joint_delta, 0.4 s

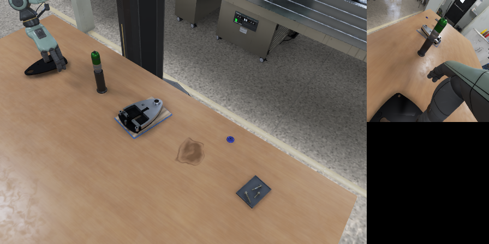R joints 108 39 37 26 -89 -119, -19 -545 93, -13 -1 -99, 98 12 -13, 115, tips 19 -13 147, 31 125 149, 8 126 150, -13 49 79. Torso joints 794. Base. Camera 1161 -788 998, -47 43 -77, 61 79 7

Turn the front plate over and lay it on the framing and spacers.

R498498505499499503500t500500500i499500500m500500500r500500500 B455500500
